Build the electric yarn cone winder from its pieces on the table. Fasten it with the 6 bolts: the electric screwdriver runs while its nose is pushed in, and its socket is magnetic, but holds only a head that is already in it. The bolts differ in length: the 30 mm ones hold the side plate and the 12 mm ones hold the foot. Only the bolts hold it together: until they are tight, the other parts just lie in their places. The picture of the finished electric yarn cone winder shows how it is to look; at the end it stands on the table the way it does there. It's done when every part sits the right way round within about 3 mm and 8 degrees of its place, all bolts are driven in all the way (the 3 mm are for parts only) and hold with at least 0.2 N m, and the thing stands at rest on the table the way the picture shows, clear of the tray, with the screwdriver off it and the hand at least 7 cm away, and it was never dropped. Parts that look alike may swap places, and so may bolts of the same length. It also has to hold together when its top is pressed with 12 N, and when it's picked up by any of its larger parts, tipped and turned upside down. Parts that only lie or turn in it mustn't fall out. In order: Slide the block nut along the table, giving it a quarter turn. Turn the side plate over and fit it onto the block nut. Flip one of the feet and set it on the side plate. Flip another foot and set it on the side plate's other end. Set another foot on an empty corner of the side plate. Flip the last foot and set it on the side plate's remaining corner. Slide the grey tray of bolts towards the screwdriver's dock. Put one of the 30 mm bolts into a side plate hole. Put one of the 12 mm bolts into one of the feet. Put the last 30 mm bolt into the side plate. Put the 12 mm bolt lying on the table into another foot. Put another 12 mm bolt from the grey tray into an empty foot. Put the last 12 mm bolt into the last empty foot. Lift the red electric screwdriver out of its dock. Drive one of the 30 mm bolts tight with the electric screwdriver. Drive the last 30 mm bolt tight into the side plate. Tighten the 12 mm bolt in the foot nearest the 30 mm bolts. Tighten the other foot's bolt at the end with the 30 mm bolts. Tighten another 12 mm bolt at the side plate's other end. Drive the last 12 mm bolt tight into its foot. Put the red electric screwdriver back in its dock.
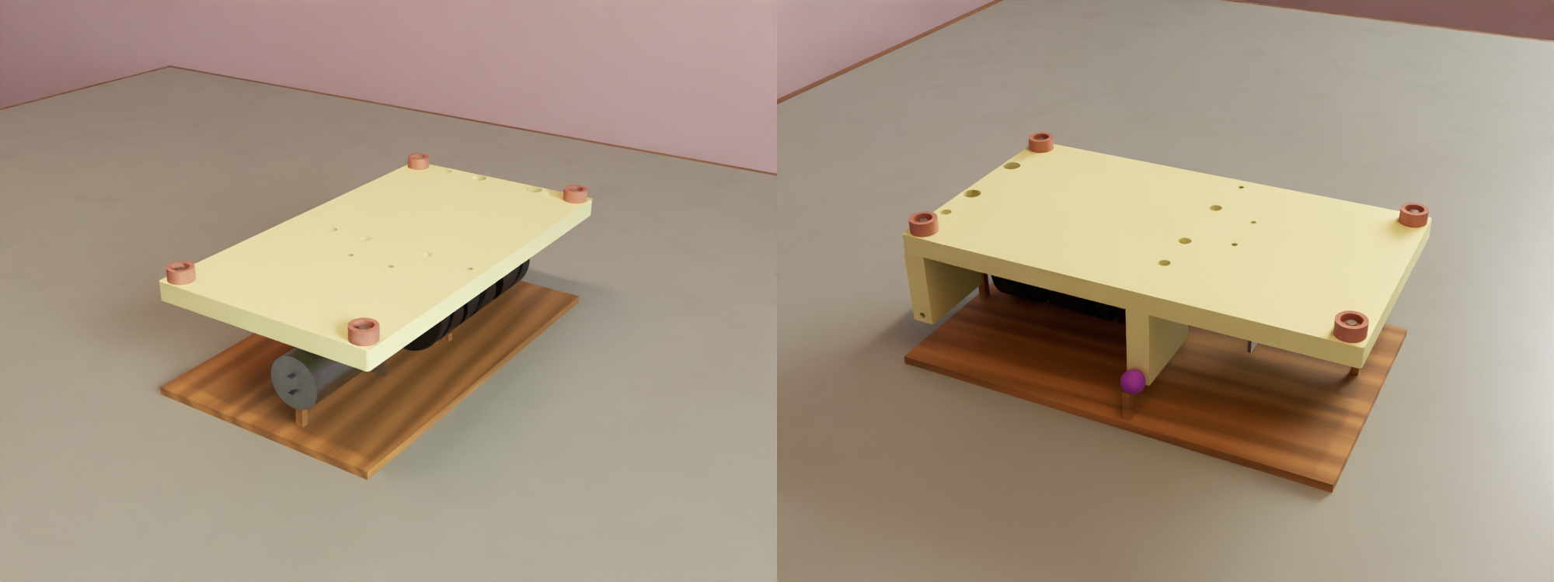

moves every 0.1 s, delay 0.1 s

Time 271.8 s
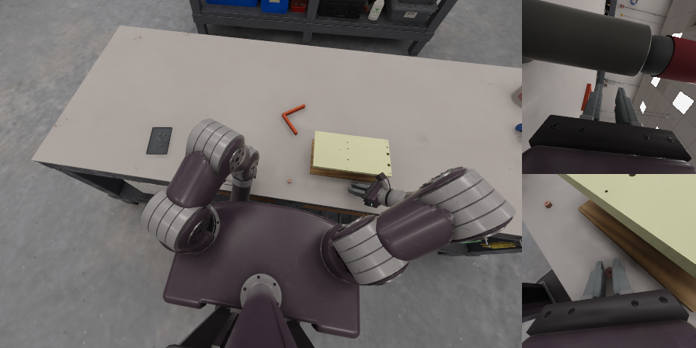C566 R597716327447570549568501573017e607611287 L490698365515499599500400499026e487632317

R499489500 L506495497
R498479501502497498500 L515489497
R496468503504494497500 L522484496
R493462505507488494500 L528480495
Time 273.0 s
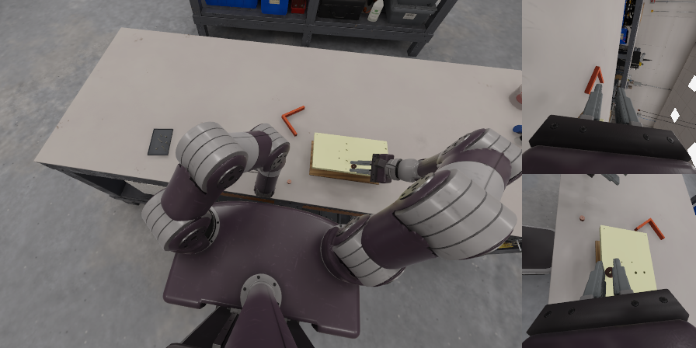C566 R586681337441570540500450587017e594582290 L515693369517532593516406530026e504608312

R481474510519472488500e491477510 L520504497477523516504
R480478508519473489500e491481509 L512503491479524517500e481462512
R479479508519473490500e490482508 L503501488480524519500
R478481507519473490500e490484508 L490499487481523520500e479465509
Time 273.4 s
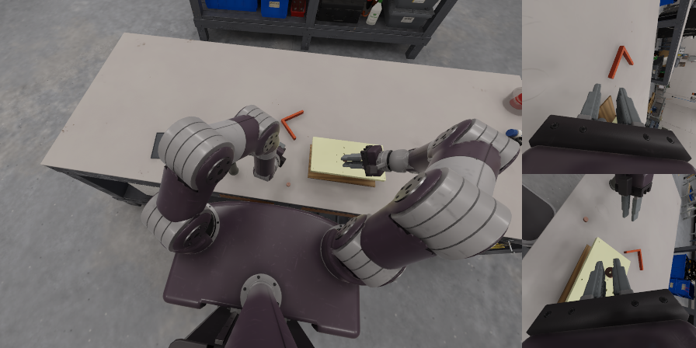C566 R578679341438570535459433562017e589581294 L523704368531565569549426547030e498600317

R478482506519473490500 L476497486480521522500
R478482505519473490500e488485506 L462494485479515521500e475468505
R477482504519472491500e489484507 L452490485479509520500
R477482504520472491500 L450486483479505518503e479471504
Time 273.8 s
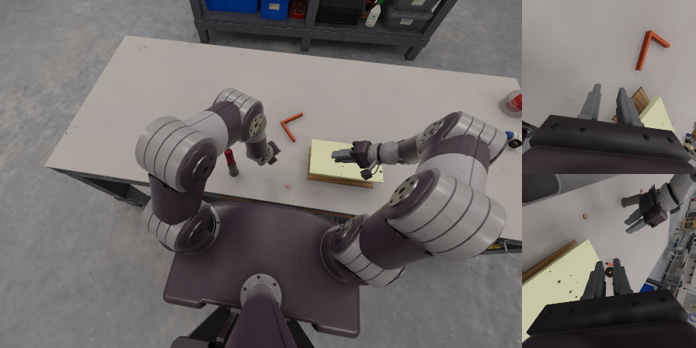C566 R569677344435570530432429519017e584579296 L511707362522589540579459547030e489591320

R477485502520473492500e488487505 L453485479479503515500
R476486501520473492500 L456481475479502512496e482476501
R476488500520473493500e488490504 L459478472479499509500
R475492498520473493500 L473479470480489503500e483483496
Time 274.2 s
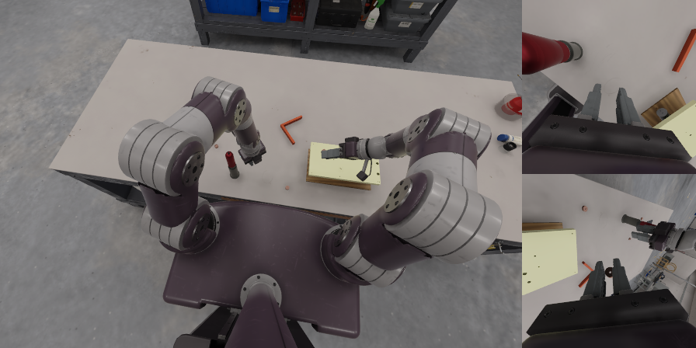C566 R559676345433570524426440470017e579578298 L493705353505599510586490550029e481584322

R475494498521473494500e487496501 L493479472481478496500
R475498496521473494500 L511482475482473490500
R476500496521473495500 L523483483485471486500
R476504495521473495500e489503503 L530485490486471483500
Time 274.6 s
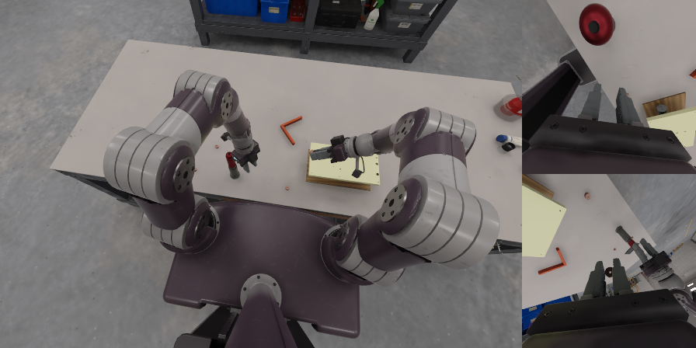C566 R549676345431570518442462428017e574578298 L493697342514598487567500574029e475578321

R476504495521473495500 L533483497488471480500
R478504494519475496500 L535480503489473478500
R481504493516479497500 L535476508491475477500
R486504494512485498500e494503502 L533475508493480478500
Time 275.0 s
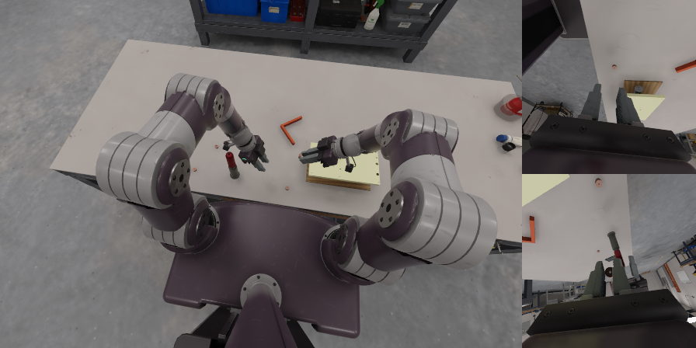C566 R539678343430570512473490404017e569580299 L507689341547587483533501595029e472578319

R492503496508490499500 L531476506496486481500
R497501497 L530481502498493486500
R499500498501499500500 L529488498498497491500
R500499499 L524494496499499495500e510502501
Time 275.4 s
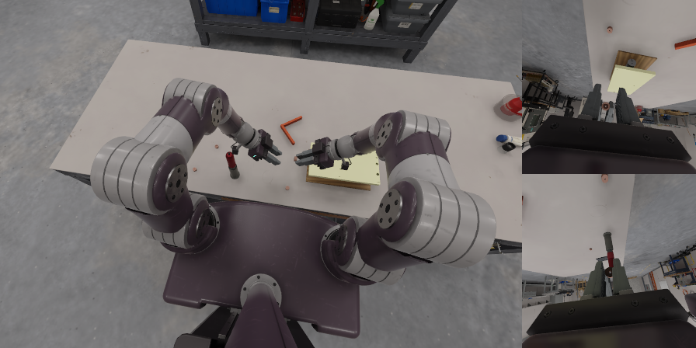C566 R536679341429570511485500401017e567581300 L522680343569572488516501599029e472579316

L516498497
L508500498
hold
hold
